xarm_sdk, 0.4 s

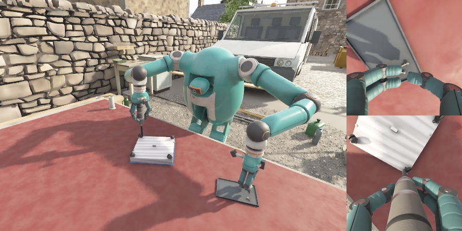R 491 -149 904, 2 -1 -100, 92 -38 2, 24, tips 0 -21 145, 12 21 146, -12 20 146. L 474 425 787, 1 7 -100, -99 12 0, 8, tips 0 13 129, 12 -12 131, -12 -12 131. Base. Camera 1048 486 1312, -72 -55 -43, -61 79 2
right.set_servo_cartesian([490.7, -149.3, 904.1, 178.8, -0.1, 67.5])
right.set_gripper_position(162)
right.move_thumb(0.0, -20.9, 145.0)
right.move_index(11.5, 20.9, 146.5)
right.move_middle(-11.5, 19.7, 146.3)
left.set_servo_cartesian([474.4, 424.9, 786.8, 179.9, 4.1, -96.7])
left.set_gripper_position(55)
left.move_thumb(0.0, 12.9, 129.1)
left.move_index(11.5, -12.1, 130.6)
left.move_middle(-11.5, -12.4, 130.7)
base.move(0.0, 0.0, 0.0)

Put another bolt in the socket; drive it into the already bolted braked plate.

right.set_servo_cartesian([490.6, -150.4, 903.8, 178.7, 0.2, 64.5])
right.set_gripper_position(64)
right.move_thumb(0.0, 0.2, 135.6)
right.move_index(11.5, 0.9, 138.5)
right.move_middle(-11.5, 5.3, 140.8)
left.set_servo_cartesian([474.8, 424.8, 786.6, 179.8, 4.1, -96.7])
left.set_gripper_position(54)
left.move_thumb(0.0, 12.3, 129.2)
left.move_index(11.5, -11.9, 130.5)
left.move_middle(-11.5, -11.9, 130.6)
